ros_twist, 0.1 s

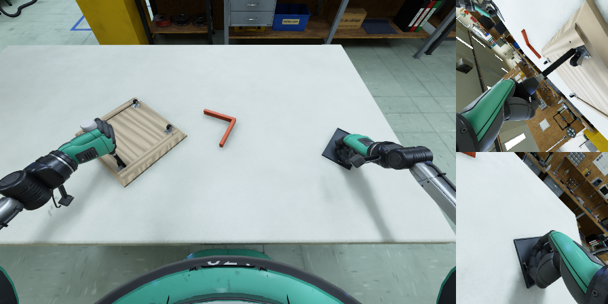R 457 -379 -3, 8 1 -100, 99 15 8, 0, tips 18 42 104, 19 53 106, 7 45 63, -10 43 56, -22 42 51. L 462 344 157, 96 27 -9, -25 95 16, 0, tips 35 -64 102, 20 -39 66, 5 -37 66, -10 -33 62, -22 -32 59. Base. Head 0 52. Camera 111 1 561, 54 0 -84, 0 -100 0

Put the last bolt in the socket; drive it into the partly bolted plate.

right_twist: {linear: {x: 0.000, y: 0.000, z: 0.000}, angular: {x: 0.00, y: 0.00, z: 0.00}}
right_gripper: {position: 0.000}
right_thumb: {thumb_x: 0.000, thumb_y: 0.000, thumb_z: 0.000}
right_index: {index_x: 0.000, index_y: 0.000, index_z: 0.000}
right_middle: {middle_x: 0.000, middle_y: 0.000, middle_z: 0.000}
right_ring: {ring_x: 0.000, ring_y: 0.000, ring_z: 0.000}
right_little: {little_x: 0.000, little_y: 0.000, little_z: 0.000}
left_twist: {linear: {x: 0.001, y: 0.002, z: -0.023}, angular: {x: 0.00, y: 0.00, z: 0.00}}
left_gripper: {position: 0.000}
left_thumb: {thumb_x: 0.000, thumb_y: 0.000, thumb_z: 0.000}
left_index: {index_x: 0.000, index_y: 0.000, index_z: 0.000}
left_middle: {middle_x: 0.000, middle_y: 0.000, middle_z: 0.000}
left_ring: {ring_x: 0.000, ring_y: 0.000, ring_z: 0.000}
left_little: {little_x: 0.000, little_y: 0.000, little_z: 0.000}
cmd_vel: {linear: {x: 0.000, y: 0.000}, angular: {z: 0.00}}
head: {pan: 0.00, tilt: 0.00}
